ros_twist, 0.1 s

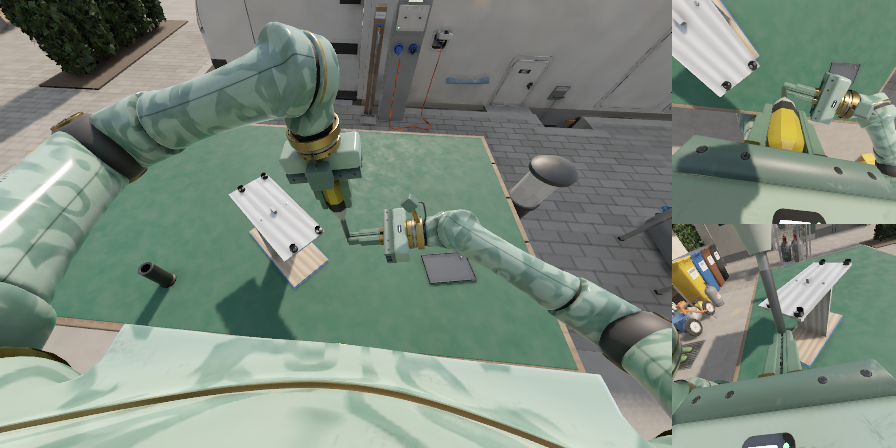R 370 -9 224, 0 94 -33, 100 0 1, 1. L 369 30 359, 1 -21 -98, 1 -98 21, 33. Base. Head 5 57. Camera 113 7 676, 54 5 -84, 9 -100 0

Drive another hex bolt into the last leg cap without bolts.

right_twist: {linear: {x: -0.002, y: -0.006, z: -0.001}, angular: {x: 0.00, y: 0.00, z: 0.00}}
right_gripper: {position: 0.015}
left_twist: {linear: {x: 0.000, y: 0.000, z: 0.000}, angular: {x: 0.00, y: 0.00, z: 0.00}}
left_gripper: {position: 0.000}
cmd_vel: {linear: {x: 0.000, y: 0.000}, angular: {z: 0.00}}
head: {pan: 0.00, tilt: 0.00}
